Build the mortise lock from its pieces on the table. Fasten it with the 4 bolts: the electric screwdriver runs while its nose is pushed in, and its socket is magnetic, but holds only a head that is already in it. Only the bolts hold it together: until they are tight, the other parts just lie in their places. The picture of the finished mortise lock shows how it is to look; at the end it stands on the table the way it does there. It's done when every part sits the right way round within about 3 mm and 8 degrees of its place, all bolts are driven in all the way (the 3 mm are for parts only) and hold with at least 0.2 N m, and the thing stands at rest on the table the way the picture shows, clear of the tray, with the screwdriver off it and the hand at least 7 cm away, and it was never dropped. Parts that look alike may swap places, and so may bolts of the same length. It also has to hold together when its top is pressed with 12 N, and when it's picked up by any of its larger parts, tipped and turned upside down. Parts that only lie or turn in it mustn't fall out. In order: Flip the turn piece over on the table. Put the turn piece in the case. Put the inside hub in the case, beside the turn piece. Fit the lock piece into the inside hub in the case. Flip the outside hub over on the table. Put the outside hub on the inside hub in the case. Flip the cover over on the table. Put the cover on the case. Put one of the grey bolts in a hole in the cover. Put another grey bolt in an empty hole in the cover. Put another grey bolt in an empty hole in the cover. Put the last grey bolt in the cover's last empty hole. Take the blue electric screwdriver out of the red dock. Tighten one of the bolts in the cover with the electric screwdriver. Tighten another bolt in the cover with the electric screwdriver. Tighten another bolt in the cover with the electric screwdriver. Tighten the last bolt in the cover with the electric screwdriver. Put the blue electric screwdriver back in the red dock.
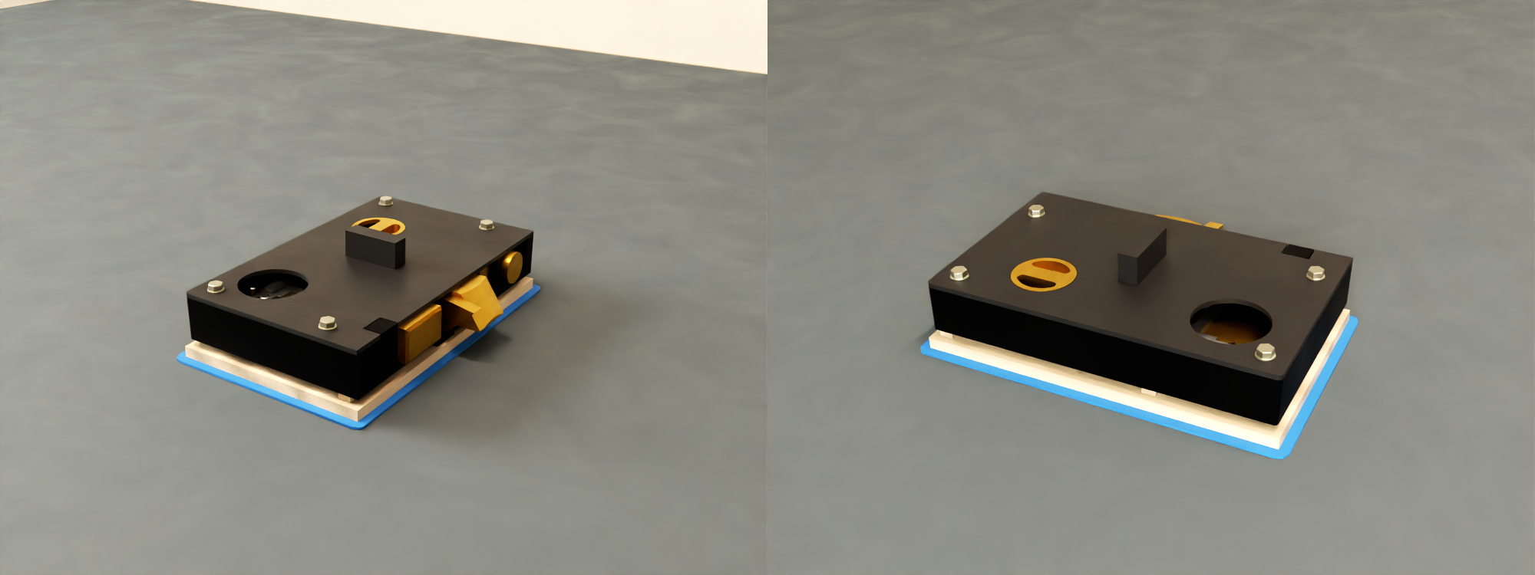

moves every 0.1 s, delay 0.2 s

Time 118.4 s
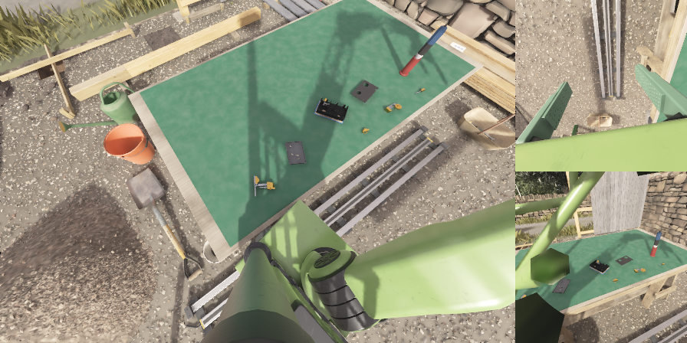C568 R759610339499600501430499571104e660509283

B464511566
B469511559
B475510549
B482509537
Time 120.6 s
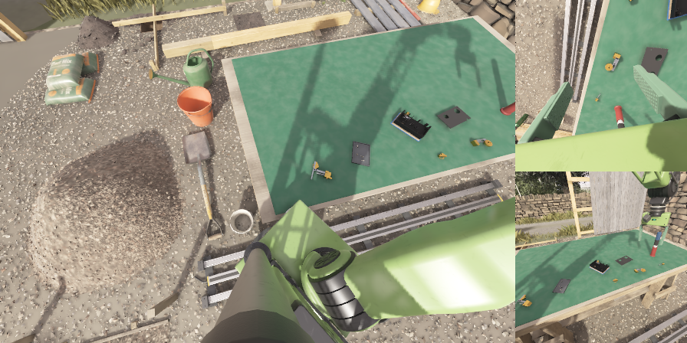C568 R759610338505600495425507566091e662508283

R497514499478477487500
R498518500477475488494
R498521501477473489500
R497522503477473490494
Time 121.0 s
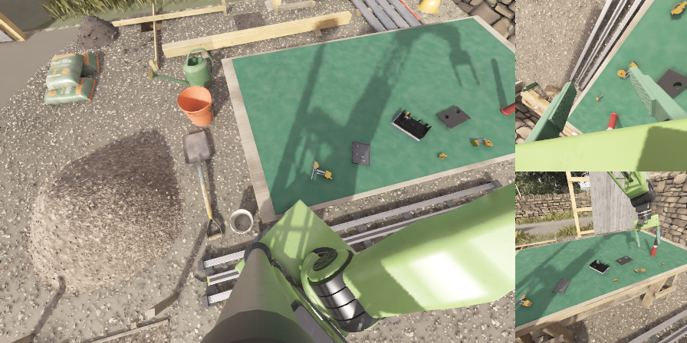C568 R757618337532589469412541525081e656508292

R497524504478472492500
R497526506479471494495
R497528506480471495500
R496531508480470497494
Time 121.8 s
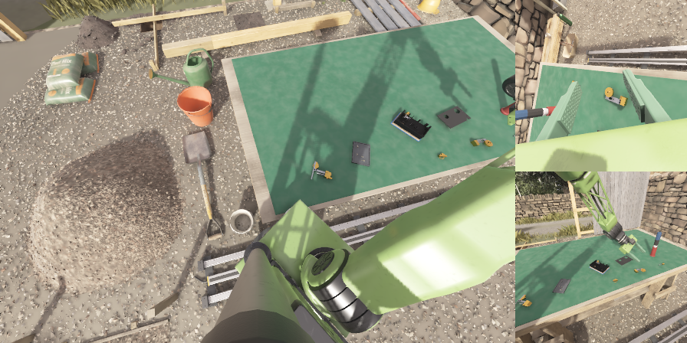C568 R753643341573562472440539430061e652515306

R497536511484468503500
R497537512485468504500
R498539513486469503500
R500540513487469503500
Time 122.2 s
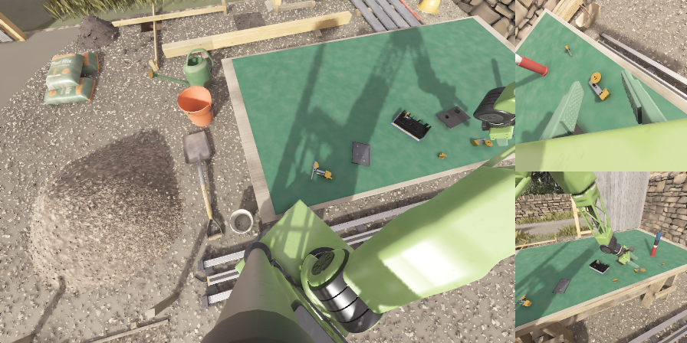C568 R752659344580560494481516403061e657521308

R502533510489475503500
R504523505493483502500
R503512504497491501500
hold
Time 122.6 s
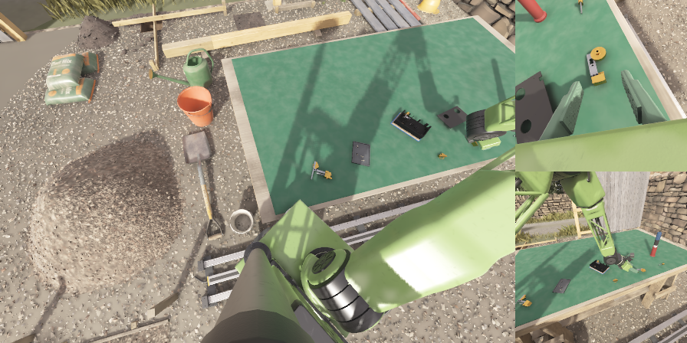C568 R753673348576564513517499401061e665528308

R500499500500499500500
hold
hold
R501500500
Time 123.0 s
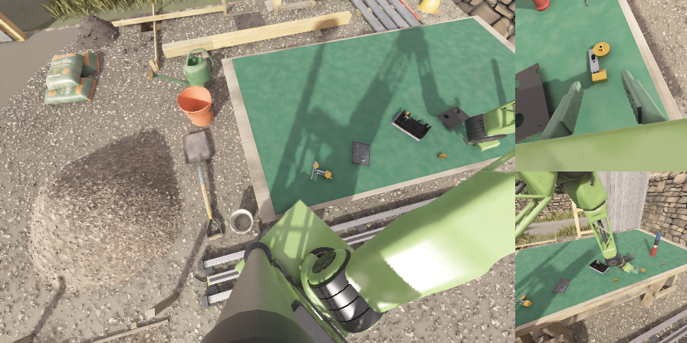C568 R753674348575564515520499402061e666529307

hold
hold
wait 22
R500500500500500500484
R505504502
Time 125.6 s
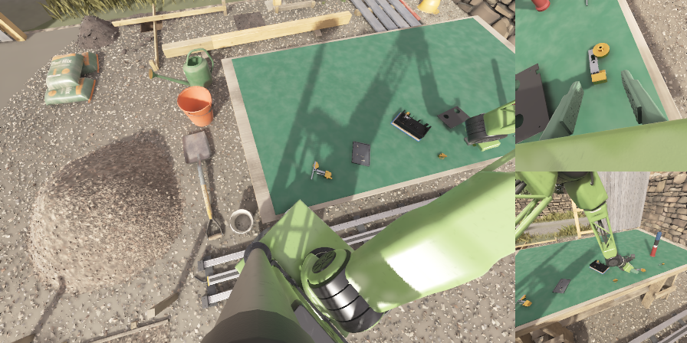C568 R753674348575564515520499402061e666529307

R511510504500500500480
R515514505500501501500
R515513506
R511510505
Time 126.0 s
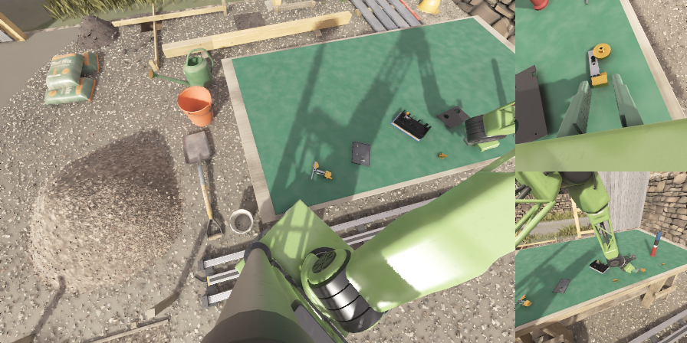C568 R758678350575565514519499402035e669533308

R507507502
hold
R501501501501500500492
R500500501
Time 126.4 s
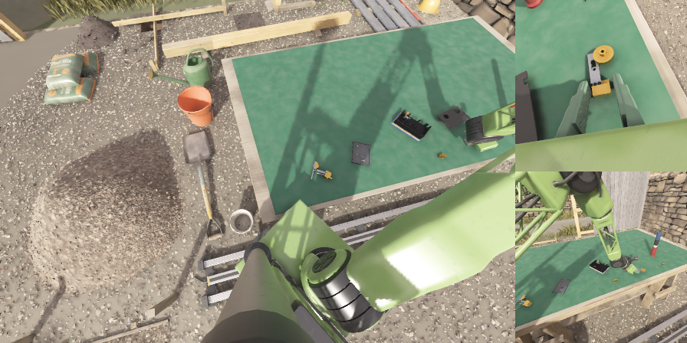C568 R761681351575565514519499402035e671536309

R501501500
hold
hold
R500500500500500500473
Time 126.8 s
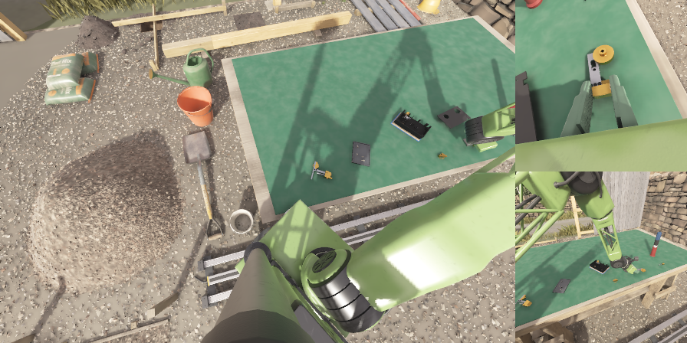C568 R761681351575565514519500402027e672537309

hold
hold
hold
hold
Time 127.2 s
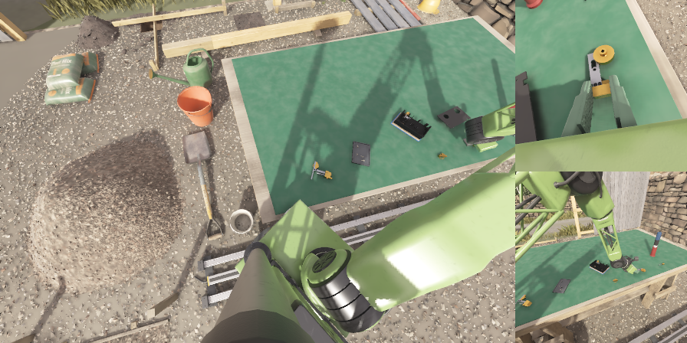C568 R761681351575565514519500402025e672537309

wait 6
R500494499502503500500
R501487499506507500500
R503483498515516501500
R505486497523525502500
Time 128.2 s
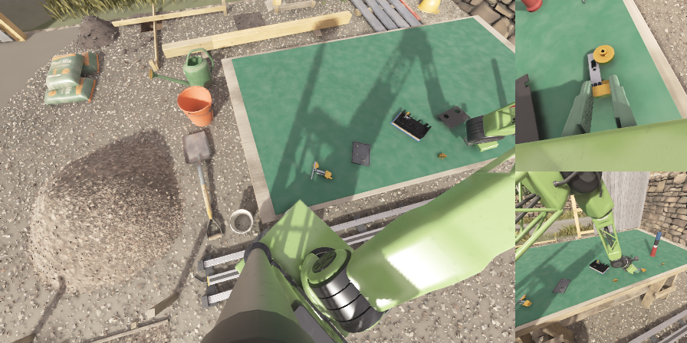C568 R761677351576564513511507401025e671535309

R506488497527529501500
R507489497529531500500
R507490496529531500500
R507491496529531500500
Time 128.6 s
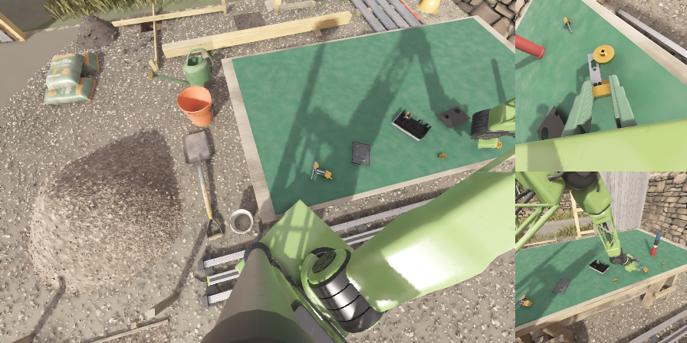C568 R763673351578562506473542414025e669533309

R508491496530531499500
R508492496530530498500
R507493496529530498500
R507493497529530497500
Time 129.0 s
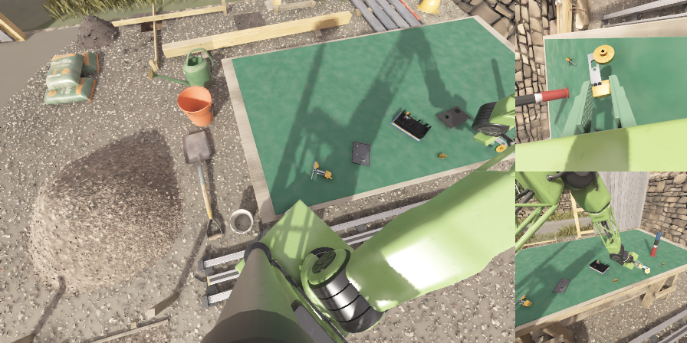C568 R767669351579561497443573462025e668533310

R507493497529530496500
R506494497530530496500
R506495496530530495500
R506496496529530495500
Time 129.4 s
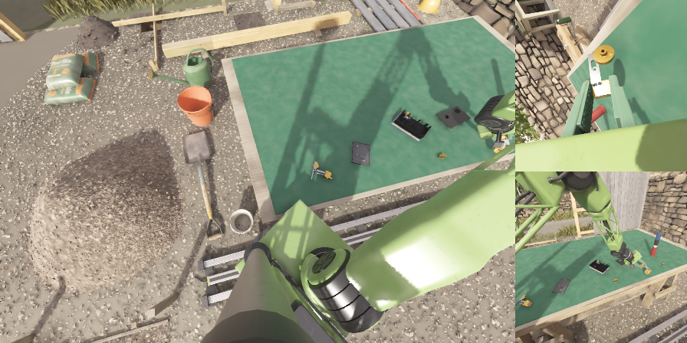C568 R771665350578561488443578526025e668534311

R506496496528530495500
R506496496528530494500
R505497496528531493500
R505498496528531492500
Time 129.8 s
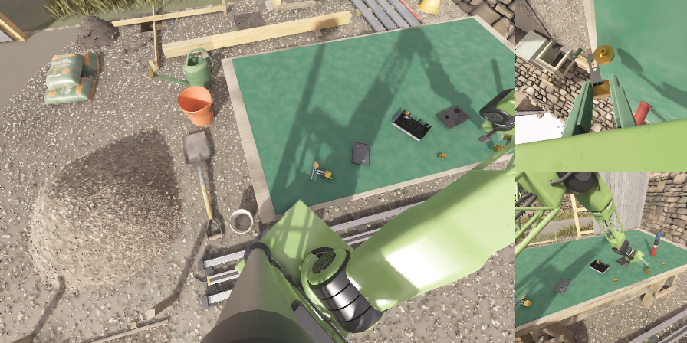C568 R775662348575562478479553582025e669536312

R505499497528531492500
R505500497528530493500
R504502498524527493500
R502503498518522494500
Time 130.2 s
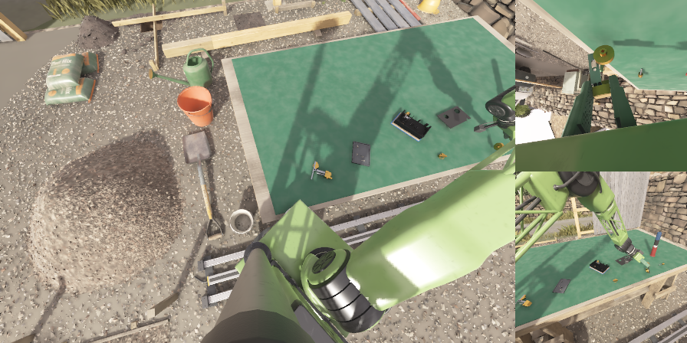C568 R778661346571565472521518596025e670538312

R501506499510513497500
R499507499504504500500
R492508503504500506500
R484507508506500512500
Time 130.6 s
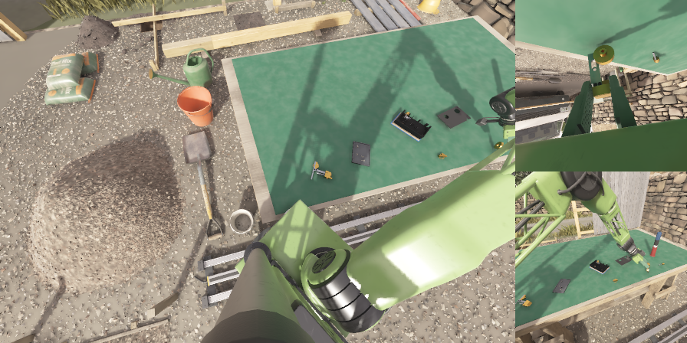C568 R779663345567567469542499591025e672540313

R479509510507500516500
R478512511508499518500
R479515511509499519500
R479516510509500519500
